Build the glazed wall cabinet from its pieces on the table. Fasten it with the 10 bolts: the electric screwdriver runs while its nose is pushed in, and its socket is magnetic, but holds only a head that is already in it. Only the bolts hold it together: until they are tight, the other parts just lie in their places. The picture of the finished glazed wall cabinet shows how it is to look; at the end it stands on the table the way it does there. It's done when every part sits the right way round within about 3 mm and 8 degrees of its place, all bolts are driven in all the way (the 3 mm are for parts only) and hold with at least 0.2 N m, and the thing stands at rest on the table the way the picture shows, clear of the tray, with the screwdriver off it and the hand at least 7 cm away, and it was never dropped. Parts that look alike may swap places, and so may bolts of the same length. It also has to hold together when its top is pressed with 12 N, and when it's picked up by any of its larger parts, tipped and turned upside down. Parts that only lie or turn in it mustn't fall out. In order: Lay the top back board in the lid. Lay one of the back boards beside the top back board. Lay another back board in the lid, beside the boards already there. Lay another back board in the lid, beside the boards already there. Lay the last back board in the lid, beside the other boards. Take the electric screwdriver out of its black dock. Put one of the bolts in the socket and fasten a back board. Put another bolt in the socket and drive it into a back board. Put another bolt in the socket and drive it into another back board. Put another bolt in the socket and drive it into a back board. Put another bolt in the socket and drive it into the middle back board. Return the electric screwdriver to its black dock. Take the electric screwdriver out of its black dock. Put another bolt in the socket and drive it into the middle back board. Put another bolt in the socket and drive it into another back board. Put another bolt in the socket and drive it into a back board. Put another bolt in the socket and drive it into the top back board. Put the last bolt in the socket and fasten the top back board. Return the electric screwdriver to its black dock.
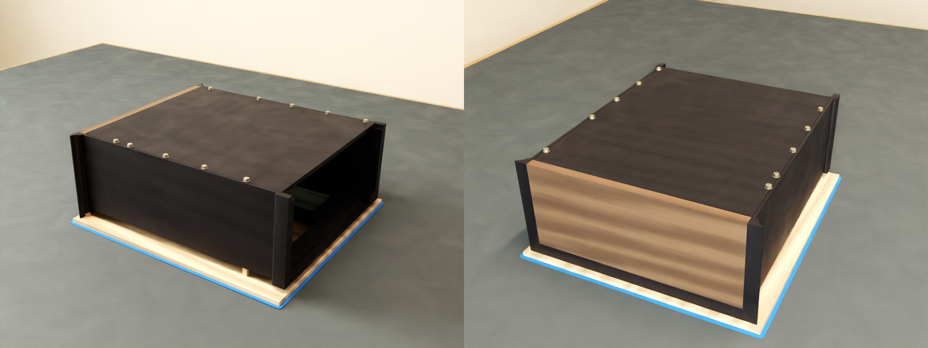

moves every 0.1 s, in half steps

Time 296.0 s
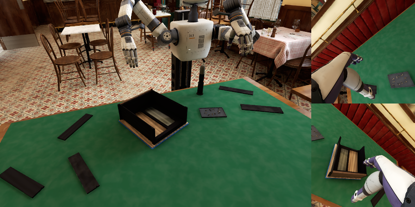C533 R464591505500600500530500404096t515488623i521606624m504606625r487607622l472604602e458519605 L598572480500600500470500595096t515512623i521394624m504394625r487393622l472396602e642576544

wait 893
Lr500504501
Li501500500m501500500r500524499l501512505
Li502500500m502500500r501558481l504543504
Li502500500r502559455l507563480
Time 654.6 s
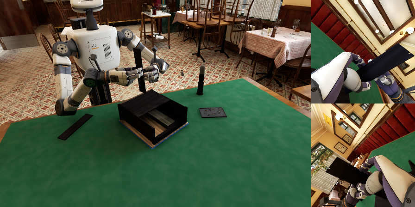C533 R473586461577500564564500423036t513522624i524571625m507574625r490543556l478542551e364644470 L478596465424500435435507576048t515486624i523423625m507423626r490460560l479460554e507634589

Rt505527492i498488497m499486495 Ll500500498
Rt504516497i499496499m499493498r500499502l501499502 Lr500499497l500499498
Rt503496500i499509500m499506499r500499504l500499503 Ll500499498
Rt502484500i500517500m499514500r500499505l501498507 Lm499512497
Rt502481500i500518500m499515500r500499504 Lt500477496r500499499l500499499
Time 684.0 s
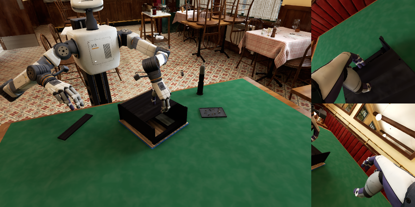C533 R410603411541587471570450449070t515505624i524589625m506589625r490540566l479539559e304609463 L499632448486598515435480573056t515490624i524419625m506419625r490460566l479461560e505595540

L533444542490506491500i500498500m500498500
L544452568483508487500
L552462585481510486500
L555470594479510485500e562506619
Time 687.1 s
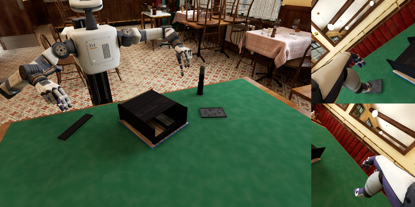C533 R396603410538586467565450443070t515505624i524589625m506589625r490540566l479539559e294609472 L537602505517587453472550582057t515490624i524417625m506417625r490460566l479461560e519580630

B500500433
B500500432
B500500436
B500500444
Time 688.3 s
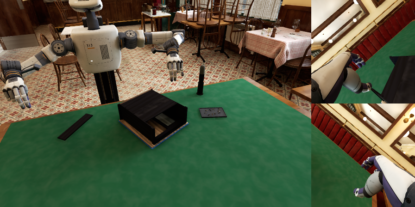C533 R357603417527586458546450427070t515505624i524589625m506589625r490540566l479539559e279609506 L520602468503587450497550587057t515490624i524417625m506417625r490460566l479461560e540580593

B500554499
B500560499
B500564500
B500566500
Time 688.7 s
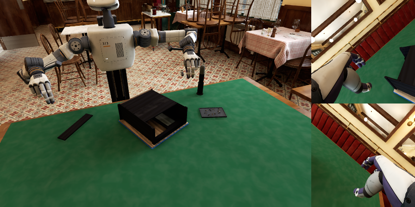C533 R382603425527586458546450427070t515505624i524589625m506589625r490540566l479539559e303609514 L544602475503587450497550587057t515490624i524417625m506417625r490460566l479461560e564580600

B500567500
B500565499
B500563499
B500558500
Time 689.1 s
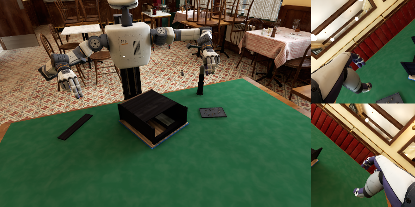C533 R409603433527587458546450426070t515505624i524589625m506589625r490540566l479539559e330609522 L571602483502587450497550587057t515490624i524417625m506417625r490460566l479461560e591580608

B500550500
B500542500
B500533500
B500522500
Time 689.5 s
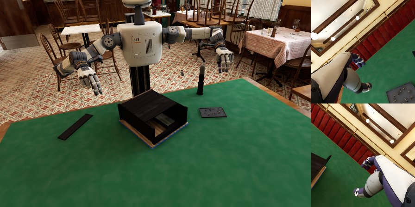C533 R428603439527587458546450427070t515505624i524589625m506589625r490540566l479539559e348609528 L590603489502587450497550587057t515490624i524417625m506417625r490460566l479461560e610580614

B500511499
hold
hold
hold
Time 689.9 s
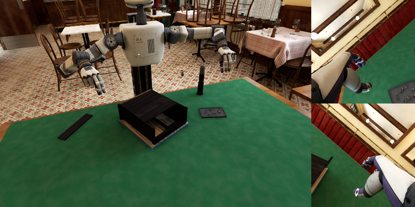C533 R429603440527587458545450426070t515505624i524589625m506589625r490540566l479539559e351609529 L592602489502587450497550587057t515490624i524417625m506417625r490460566l479461560e612580614

hold
hold
hold
hold
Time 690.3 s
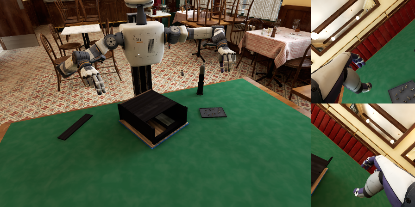C533 R430603440527587458546450426070t515505624i524589625m506589625r490540566l479539559e351609529 L592602489502587450497550587057t515490624i524417625m506417625r490460566l479461560e612580614

hold
hold
hold
hold
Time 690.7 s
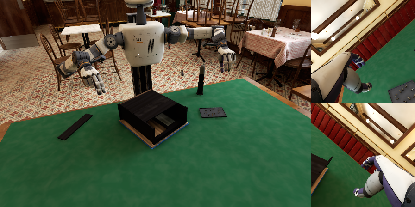C533 R430603440527587458546450426070t515505624i524589625m506589625r490540566l479539559e351609529 L592602489502587450497550587057t515490624i524417625m506417625r490460566l479461560e612580614

hold
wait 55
R495506503502498501500t500503500i500499500m500499500
R480520504505494504500t500511500i500495500m500495500r500500499l500500499
R464534510508488507500t501521499i499490500m500490499r500500497l501500497
